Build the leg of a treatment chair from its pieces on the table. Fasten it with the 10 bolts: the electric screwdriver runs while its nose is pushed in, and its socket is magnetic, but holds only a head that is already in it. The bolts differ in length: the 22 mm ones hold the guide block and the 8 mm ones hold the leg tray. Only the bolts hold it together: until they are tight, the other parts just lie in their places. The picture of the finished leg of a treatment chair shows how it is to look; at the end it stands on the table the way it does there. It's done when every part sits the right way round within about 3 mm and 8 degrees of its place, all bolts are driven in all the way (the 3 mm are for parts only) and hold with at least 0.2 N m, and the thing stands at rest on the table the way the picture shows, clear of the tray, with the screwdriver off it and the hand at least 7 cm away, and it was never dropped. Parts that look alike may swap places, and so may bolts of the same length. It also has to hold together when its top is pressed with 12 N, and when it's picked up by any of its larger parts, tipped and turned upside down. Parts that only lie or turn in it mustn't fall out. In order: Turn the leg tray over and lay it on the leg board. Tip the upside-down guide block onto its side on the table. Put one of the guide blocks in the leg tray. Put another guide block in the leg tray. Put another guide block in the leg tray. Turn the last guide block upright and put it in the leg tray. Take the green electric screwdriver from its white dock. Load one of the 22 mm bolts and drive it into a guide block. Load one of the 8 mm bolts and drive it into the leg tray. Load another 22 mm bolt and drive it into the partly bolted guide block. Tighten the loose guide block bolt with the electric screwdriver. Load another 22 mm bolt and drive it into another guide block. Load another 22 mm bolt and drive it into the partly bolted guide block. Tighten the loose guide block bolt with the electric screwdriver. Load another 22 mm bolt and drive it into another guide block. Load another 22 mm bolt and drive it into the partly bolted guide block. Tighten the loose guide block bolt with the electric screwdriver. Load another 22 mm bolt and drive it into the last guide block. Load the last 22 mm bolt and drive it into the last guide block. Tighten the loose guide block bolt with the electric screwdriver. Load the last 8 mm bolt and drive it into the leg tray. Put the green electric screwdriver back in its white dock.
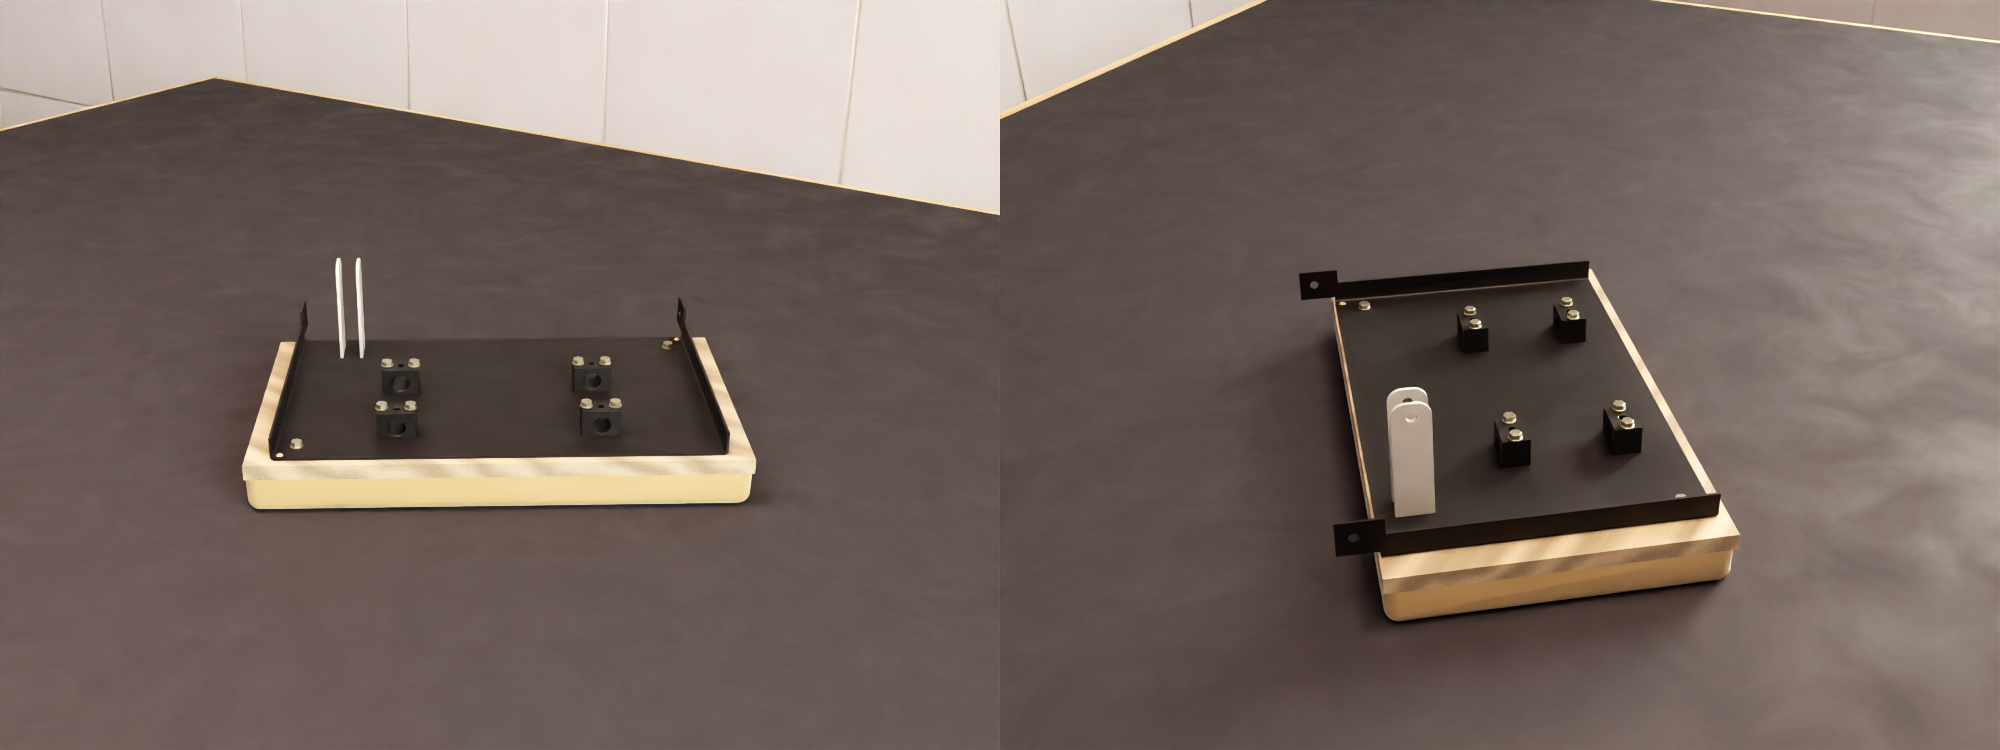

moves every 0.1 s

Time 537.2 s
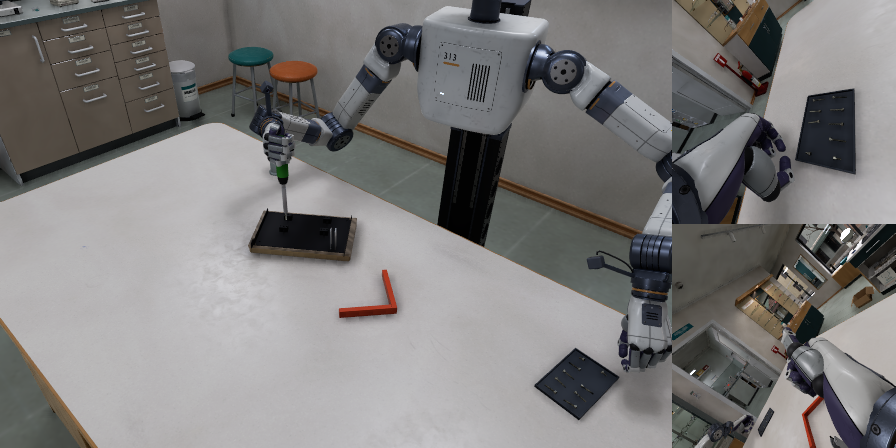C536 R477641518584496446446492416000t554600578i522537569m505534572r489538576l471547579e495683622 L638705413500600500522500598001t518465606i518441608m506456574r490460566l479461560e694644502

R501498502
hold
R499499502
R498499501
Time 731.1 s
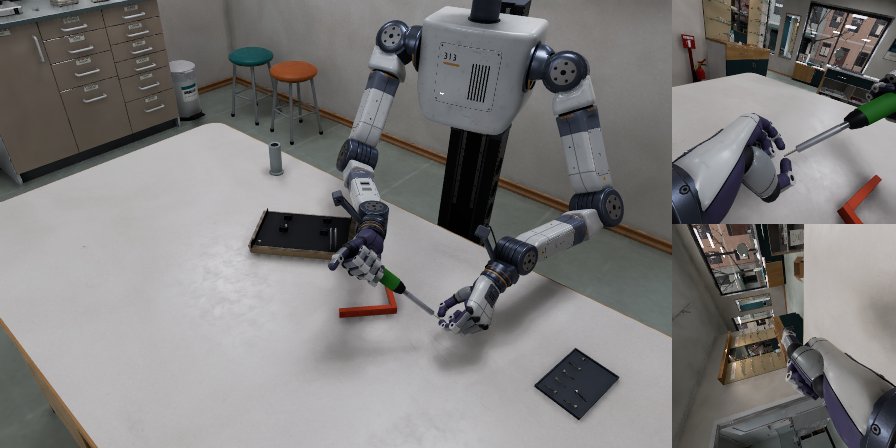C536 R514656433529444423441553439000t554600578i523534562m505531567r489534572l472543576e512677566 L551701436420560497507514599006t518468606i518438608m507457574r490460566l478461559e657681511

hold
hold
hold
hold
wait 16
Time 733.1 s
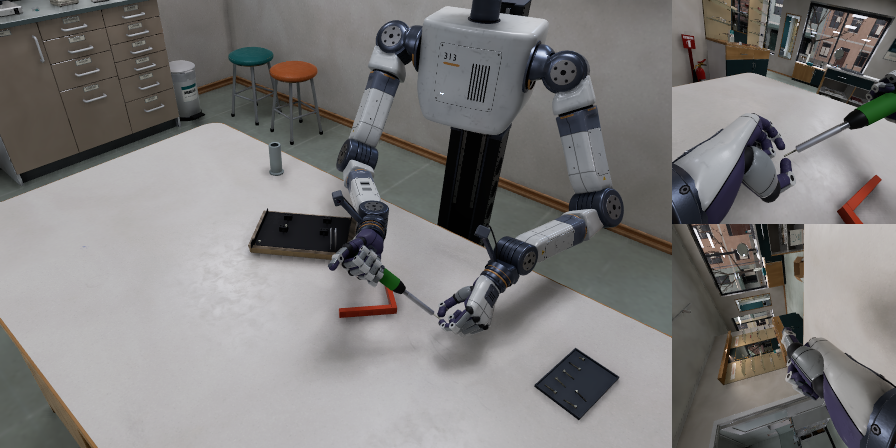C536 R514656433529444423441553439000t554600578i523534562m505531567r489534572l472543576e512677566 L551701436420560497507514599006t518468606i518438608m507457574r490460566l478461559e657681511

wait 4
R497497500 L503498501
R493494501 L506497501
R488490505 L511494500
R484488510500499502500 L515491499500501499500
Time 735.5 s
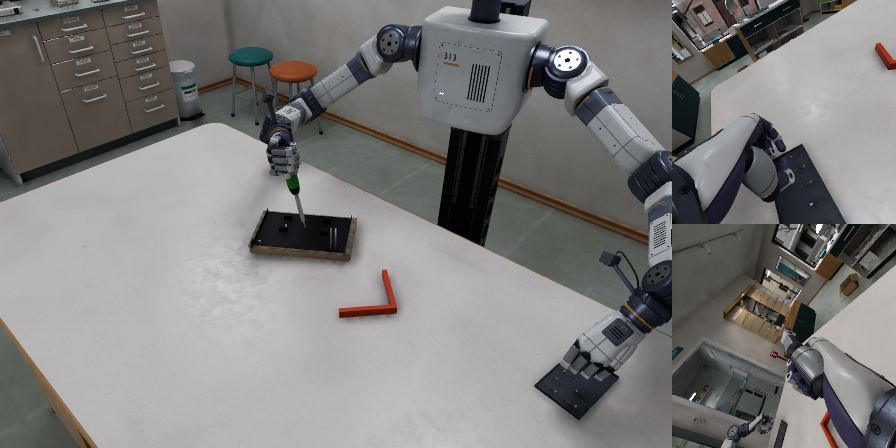C536 R479638505580486441441506419000t554600578i523534562m505531567r489534572l472543576e475663631 L609699407484597520581501558001t517465607i519442608m507457574r490460566l479461559e669644484

R480495542499494513500 L503525498
R485505532500496510500 L501519499
R491517518500497506500e507504510 L500511499
R496525508
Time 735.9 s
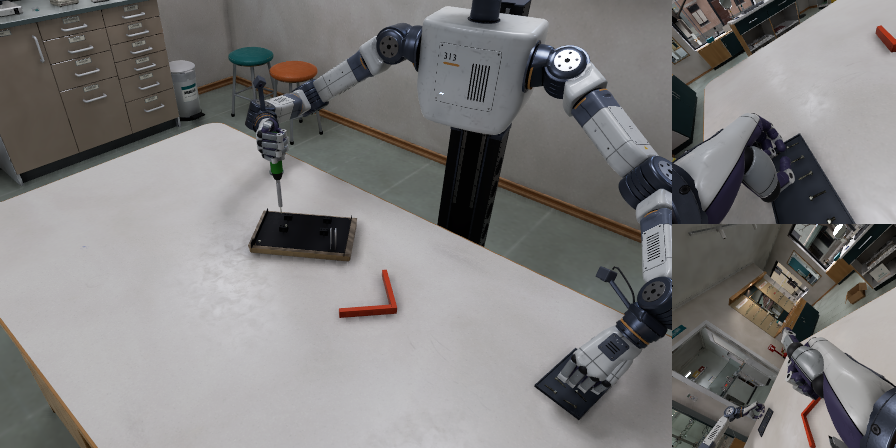C536 R473639518584497446446497416000t554600578i523534562m505531567r489534572l472543576e476662639 L610707406486597520582500557001t517465607i519442608m507457574r490460566l479461559e665647483

R500525502
R500519500
R500510500
R500504500
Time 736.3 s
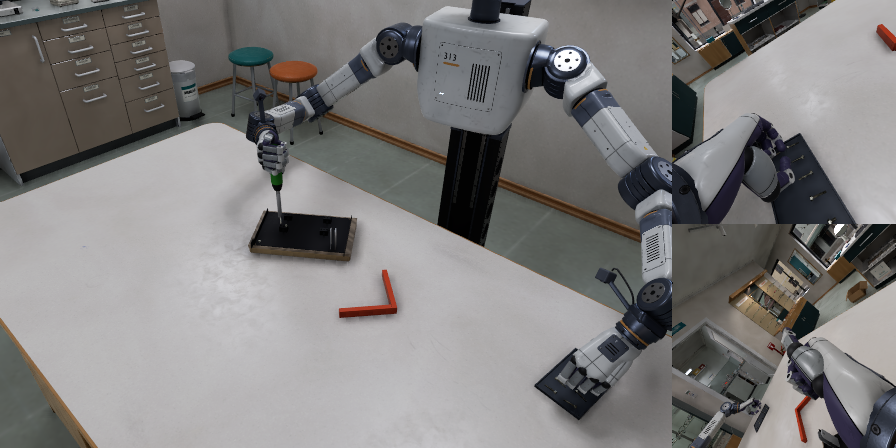C536 R473647519584497446446497416000t554600578i523534562m505531567r489534572l472543576e480666638 L610707406486597520582500557001t517465607i519442608m507457574r490460566l479461559e665647483

hold
hold
R500500500500500501500
hold
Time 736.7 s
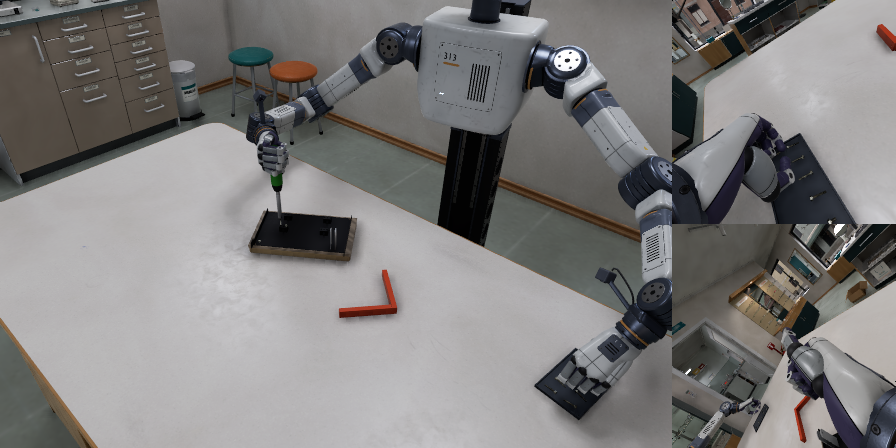C536 R473648518584497446446497416000t554600578i523534562m505531567r489534572l472543576e480666638 L610707406486597520582500557001t517465607i519442608m507457574r490460566l479461559e665647483

hold
hold
R501499501
hold
hold
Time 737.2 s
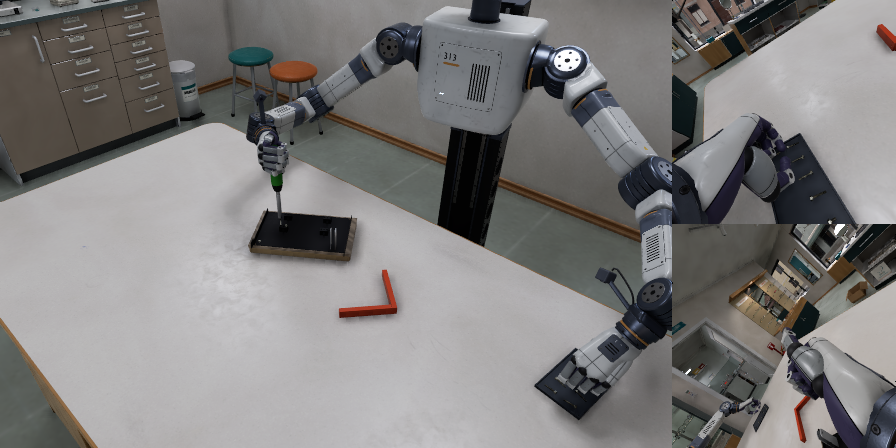C536 R473648519584497446446496416000t554600578i523534562m505531567r489534572l472543576e480666638 L610707406486597520582500557001t517465607i519442608m507457574r490460566l479461559e665647483

R500499500
hold
hold
hold
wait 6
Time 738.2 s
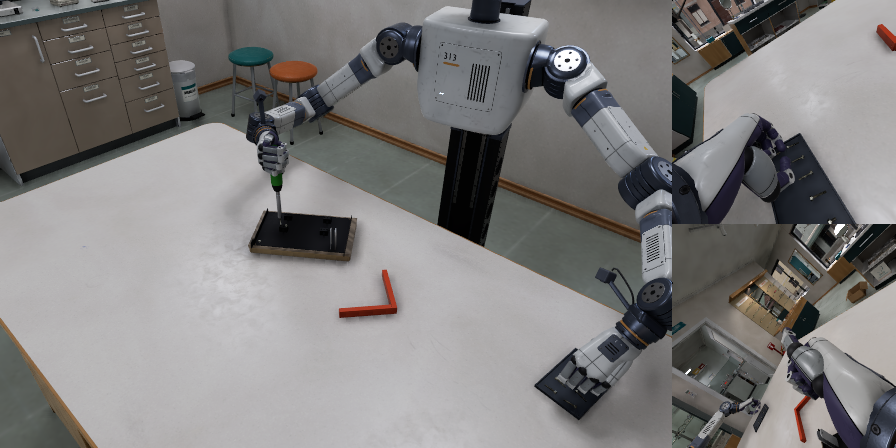C536 R473647519584497446446496416000t554600578i523534562m505531567r489534572l472543576e480666638 L610707406486597520582500557001t517465607i519442608m507457574r490460566l479461559e665647483

hold
hold
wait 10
R501501500
R501502499501500501500
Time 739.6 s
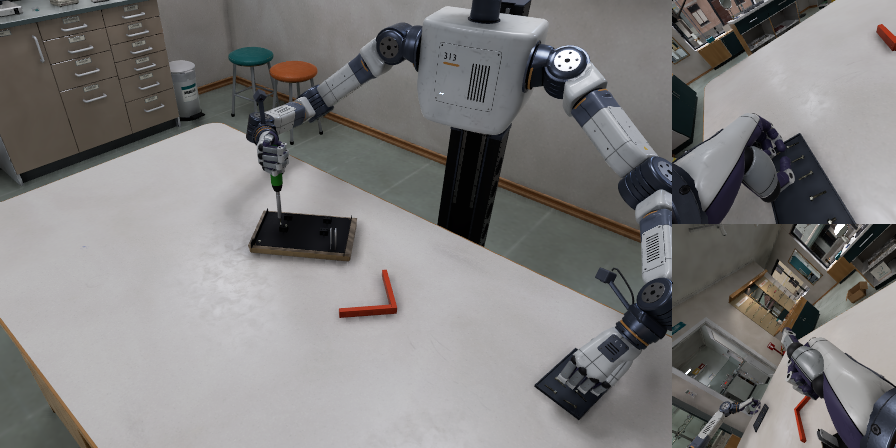C536 R473648519584497446446496416000t554600578i523534562m505531567r489534572l472543576e480666638 L610707406486597520582500557001t517465607i519442608m507457574r490460566l479461559e665647483

R501502499
R500501499
R501501500500500501500
R501501501
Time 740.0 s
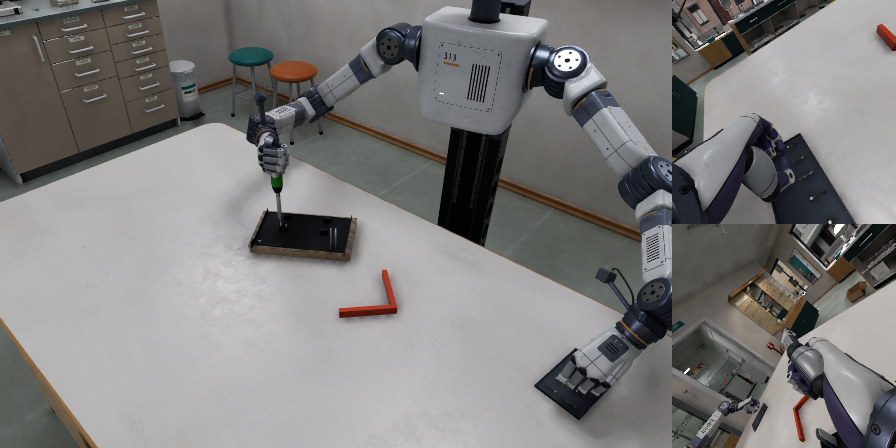C536 R473649518584498446446497416000t554600578i523534562m505531567r489534572l472543576e480667638 L610707406486597520582500557001t517465607i519442608m507457574r490460566l479461559e665647483

hold
R500500501
hold
R500501500
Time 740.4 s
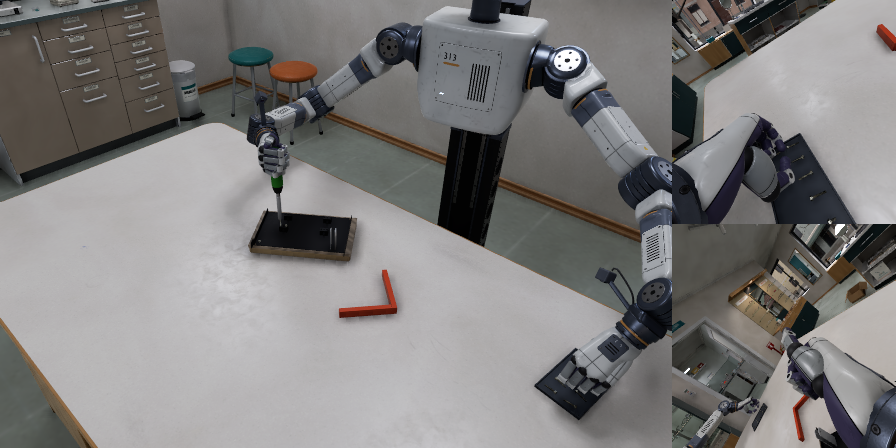C536 R473649519584498446446496416000t554600578i523534562m505531567r489534572l472543576e480667638 L610707406486597520582500557001t517465607i519442608m507457574r490460566l479461559e665647483

hold
R500500500
hold
hold
